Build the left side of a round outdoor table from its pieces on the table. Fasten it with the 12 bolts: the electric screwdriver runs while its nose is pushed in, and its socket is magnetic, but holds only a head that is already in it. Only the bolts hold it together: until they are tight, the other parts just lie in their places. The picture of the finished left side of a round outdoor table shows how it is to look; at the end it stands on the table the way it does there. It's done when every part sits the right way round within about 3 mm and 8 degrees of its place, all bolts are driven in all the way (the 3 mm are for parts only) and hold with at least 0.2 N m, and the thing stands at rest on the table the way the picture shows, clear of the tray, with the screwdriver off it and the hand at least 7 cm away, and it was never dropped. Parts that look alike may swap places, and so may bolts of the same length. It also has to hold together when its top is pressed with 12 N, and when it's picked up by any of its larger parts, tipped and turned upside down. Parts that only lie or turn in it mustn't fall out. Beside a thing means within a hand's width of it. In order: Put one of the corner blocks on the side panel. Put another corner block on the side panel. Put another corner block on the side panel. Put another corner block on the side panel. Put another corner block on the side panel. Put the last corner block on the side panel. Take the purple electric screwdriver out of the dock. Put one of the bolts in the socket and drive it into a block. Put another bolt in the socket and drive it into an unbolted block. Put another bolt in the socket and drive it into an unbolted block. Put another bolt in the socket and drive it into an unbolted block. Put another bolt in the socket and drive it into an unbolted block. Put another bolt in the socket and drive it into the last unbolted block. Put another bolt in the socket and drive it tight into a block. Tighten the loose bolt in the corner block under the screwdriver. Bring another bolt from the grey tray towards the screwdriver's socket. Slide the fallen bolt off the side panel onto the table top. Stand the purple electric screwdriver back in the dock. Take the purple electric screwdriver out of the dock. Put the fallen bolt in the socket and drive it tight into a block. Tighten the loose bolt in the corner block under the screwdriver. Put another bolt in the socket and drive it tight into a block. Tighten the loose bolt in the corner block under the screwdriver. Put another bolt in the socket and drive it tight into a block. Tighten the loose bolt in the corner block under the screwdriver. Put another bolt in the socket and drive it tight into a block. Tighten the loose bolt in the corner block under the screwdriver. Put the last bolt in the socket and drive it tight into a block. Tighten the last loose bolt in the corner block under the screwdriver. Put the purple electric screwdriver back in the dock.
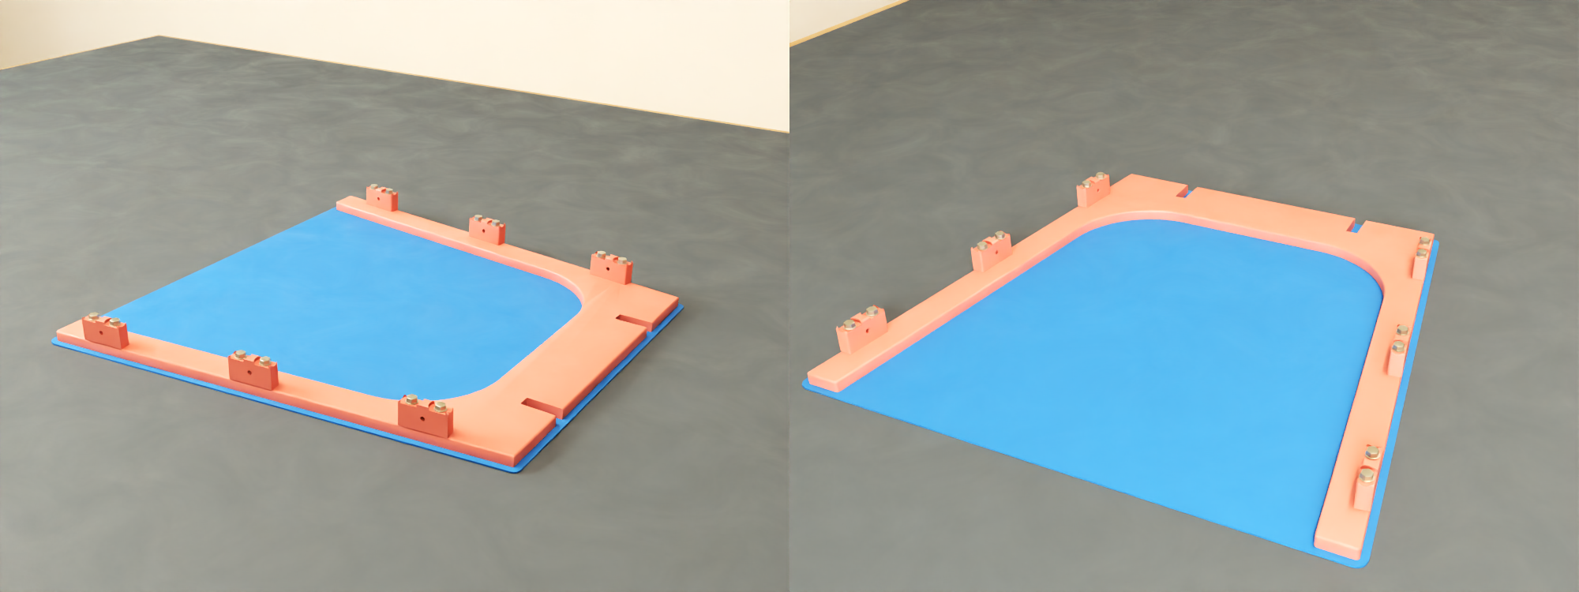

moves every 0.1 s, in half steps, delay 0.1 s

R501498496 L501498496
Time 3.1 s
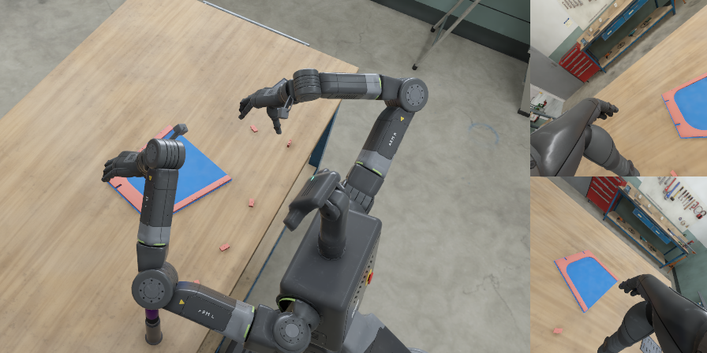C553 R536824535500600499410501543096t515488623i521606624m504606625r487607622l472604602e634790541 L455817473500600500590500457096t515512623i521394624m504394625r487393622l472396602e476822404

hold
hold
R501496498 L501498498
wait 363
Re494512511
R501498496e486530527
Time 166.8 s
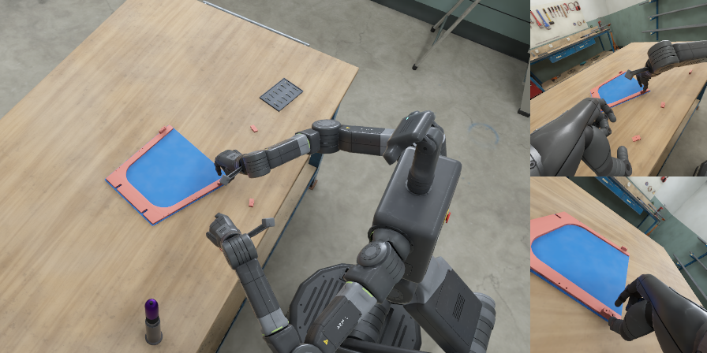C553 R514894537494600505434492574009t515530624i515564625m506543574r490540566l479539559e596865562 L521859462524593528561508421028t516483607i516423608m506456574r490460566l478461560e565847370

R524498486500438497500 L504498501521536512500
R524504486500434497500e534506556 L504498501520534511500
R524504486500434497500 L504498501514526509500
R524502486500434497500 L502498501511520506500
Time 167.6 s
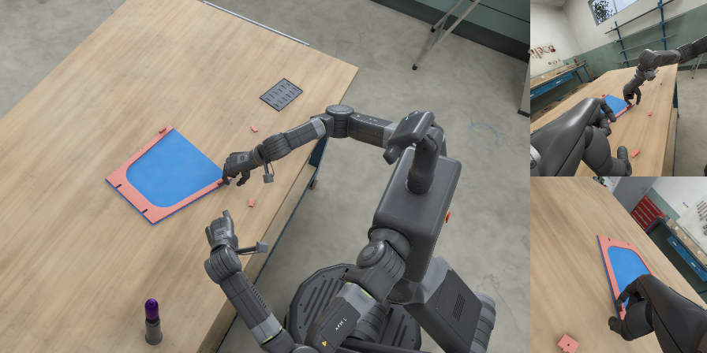C553 R523895531495600502400495497009t515530624i515564625m506543574r490540566l479539559e608866581 L522859462525590536531528409028t516483607i516423608m506456574r490460566l478461560e565853371

R524504486500434497500e517488524 L502498501500502500500
R524504483500434497500
R524504483500434497500
R524502486500436497500
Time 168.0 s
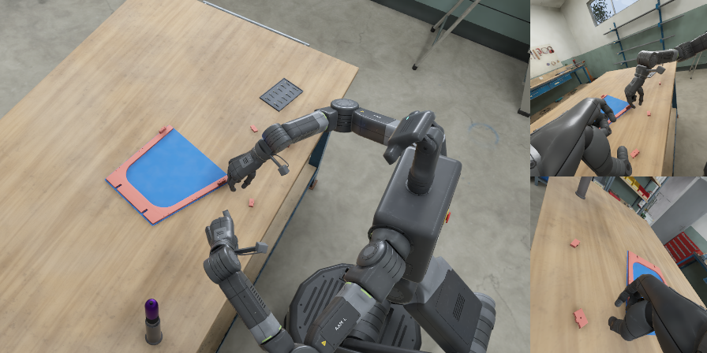C553 R527896528496600500409496458009t515530624i515564625m506543574r490540566l479539559e611865586 L522859462526590536530528409028t516483607i516423608m506456574r490460566l478461560e565853372

R524500486500434497500
R524502486500436497500
R525504485501434496500
R528504484503434497500
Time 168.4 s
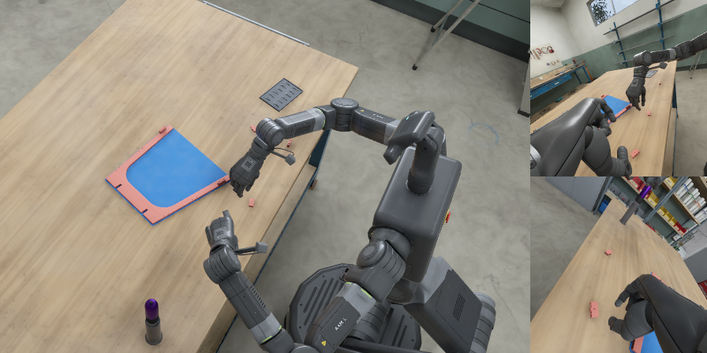C553 R532897524499600499440498420009t515530624i515564625m506543574r490540566l479539559e611864586 L522859462526590536530528409028t516483607i516423608m506456574r490460566l478461560e565853372

R525502485501438498500
R520502488501446498500
R515500491500458497500
R511500493500468497500
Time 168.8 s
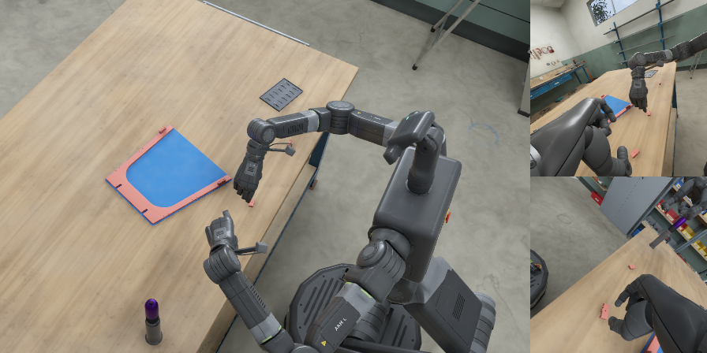C553 R537898521500600499476499403009t515530624i515564625m506543574r490540566l479539559e607863582 L522859462526590536530528409028t516483607i516423608m506456574r490460566l478461560e565853372

R508500496500480500500
R507500498500488500500
R506498499500494500500
R504498498500496500500
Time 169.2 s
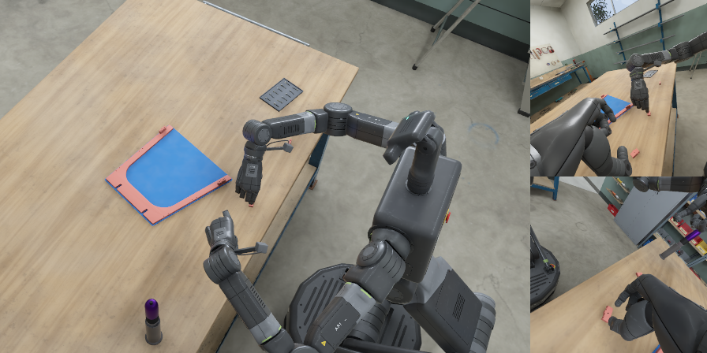C553 R538898520501600499489499401009t515530624i515564625m506543574r490540566l479539559e605863580 L522859462526590536530528409028t516483607i516423608m506456574r490460566l478461560e565853372

hold
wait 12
Rt500499500i499501500
Rt500491502i499510502
Rt500477502i499525502
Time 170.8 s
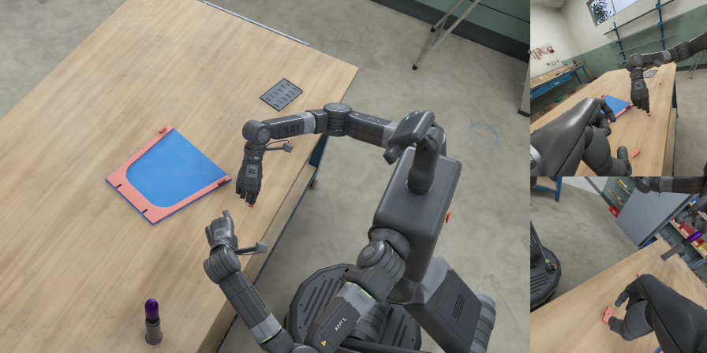C553 R538898520501600499491499400009t515530624i515565625m506543574r490540566l479539559e604863579 L522859462526590536530528409028t516483607i516423608m506456574r490460566l478461560e565853372

Rt500468501i499532500
Rt501466497i501530497
Ri501518496
hold
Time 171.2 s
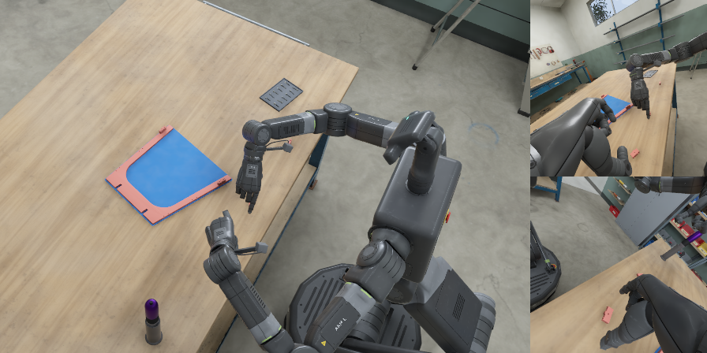C553 R538898520501600499491499400062t515495625i515600625m506543574r490540566l479539559e604863579 L522859462526590536530528409028t516483607i516423608m506456574r490460566l478461560e565853372

Rt500496499
hold
Ri500504499
hold
Lt501502504i499497506
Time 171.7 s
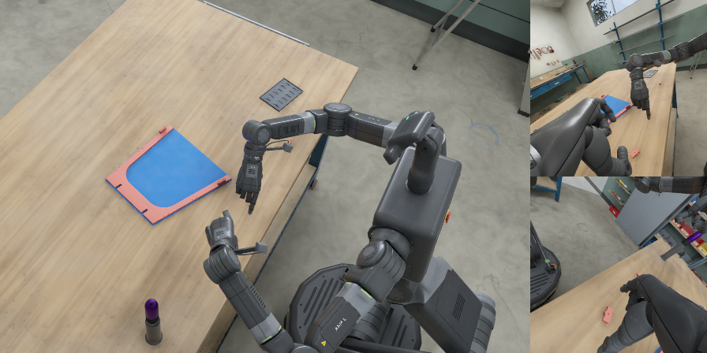C553 R538898520501600499491499400070t515488623i515602625m506543574r490540566l479539559e604863579 L522859462526590536530528409028t516483607i516423608m506456574r490460566l478461560e565853372

Lt504509512i498488514
Lt500518517i498478516
Lt498524512i500476509
Lt498520505
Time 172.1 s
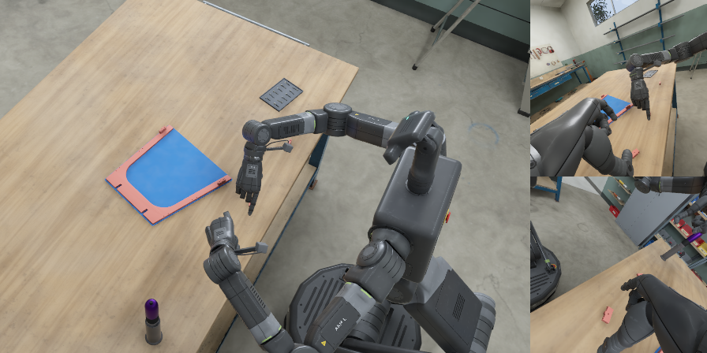C553 R538898520501600499491499400072t515488623i515605624m506543574r490540566l479539559e604863579 L522859462526590536530528409038t518488615i514415618m506456574r490460566l478461560e565853372

hold
Lt500505499
hold
hold
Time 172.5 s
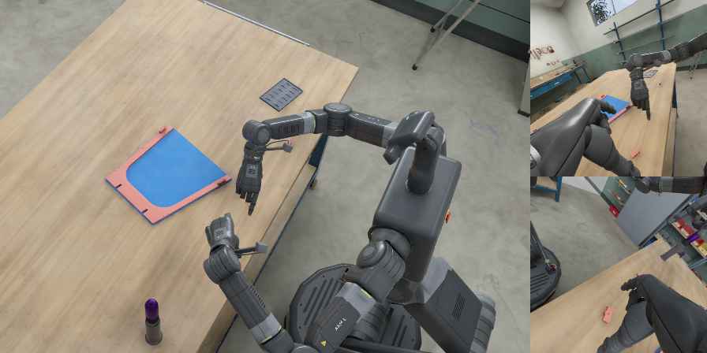C553 R538898520501600499491499400072t515488623i515606624m506543574r490540566l479539559e604863579 L522859462526590536530528409071t516511623i515395623m506456574r490460566l478461560e565853372

Rt500505501i500499500 Lt499501500
R502502501t500511502i500494502
R502506501t500515501i500489502
R503510500t500513498i500485499
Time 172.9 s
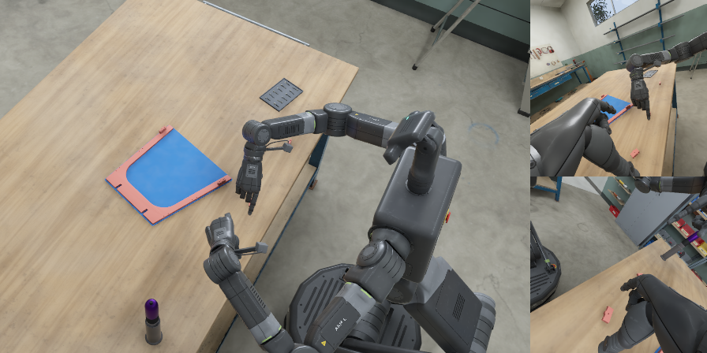C553 R538898520501600499491499400063t516495625i515603625m506543574r490540566l479539559e604863579 L522859462526590536530528409072t515513623i515394623m506456574r490460566l478461560e565853372

R504510501t500510493i500488497
R503510503t500510487i500491491
R502508501t500510484i500490484
R502510501t501510488i501489486
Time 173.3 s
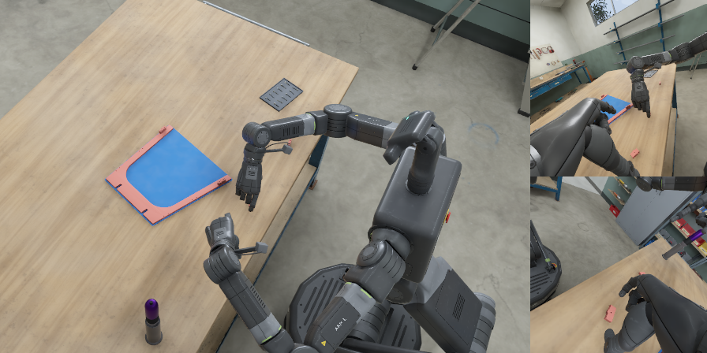C553 R538901520501600499491499400039t516511616i515585620m506543574r490540566l479539559e605864579 L522859462526590536530528409072t515513623i515394623m506456574r490460566l478461560e565853372

R502510501t500506494i501490491
R502510501t500503498i501497497
R502508501t500503499i500497499
R503508500t500503499i500498499m500500499r500500499
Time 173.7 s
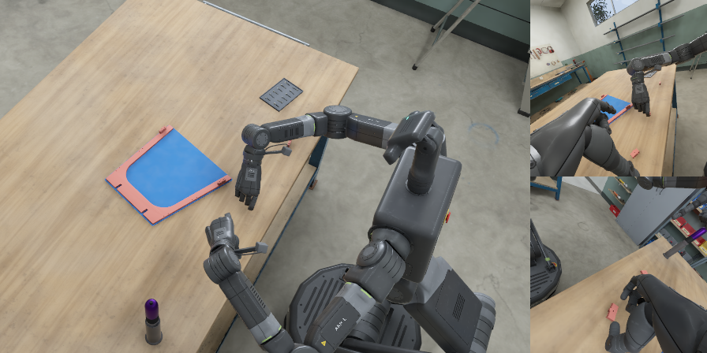C553 R538903520501600499491499400026t516518607i516575608m506543574r490540566l479539559e605865579 L522859462526590536530528409072t515513623i515394623m506456574r490460566l478461560e565853372

R503508500t500505499i500495499m500500497r500500497l500500498
R502510501t501506499i501494499l501500497
R502510501t500499500i500501500m500500499r500500499l501500499
R503510503m500500502r500500502l500500502
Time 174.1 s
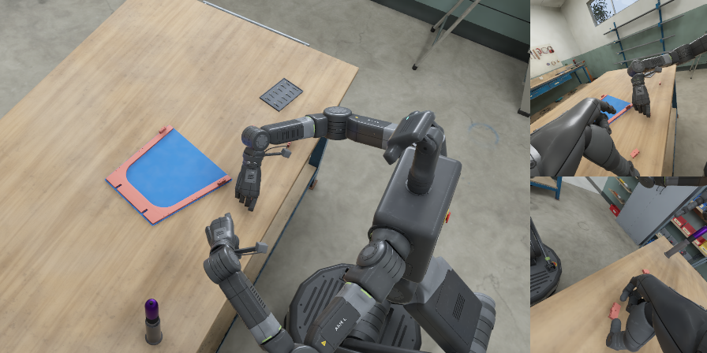C553 R538905520501600499491499400018t517524606i517569607m506543572r490540563l479539557e605866579 L522859462526590536530528409072t515513623i515394623m506456574r490460566l478461560e565853372

R504510501l500500502
R503508503
R502504501
hold
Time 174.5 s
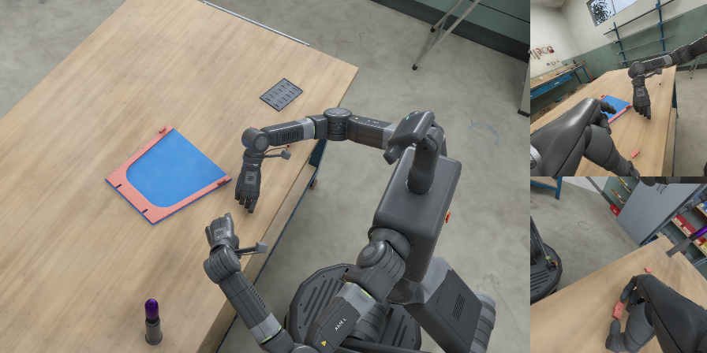C553 R538907521501600499491499400023t516520606i517573607m506543574r490540566l479539559e606867578 L522859462526590536530528409072t515513623i515394623m506456574r490460566l478461560e565853372

R503500500
R502500501i500500501
R502500501
R502500501
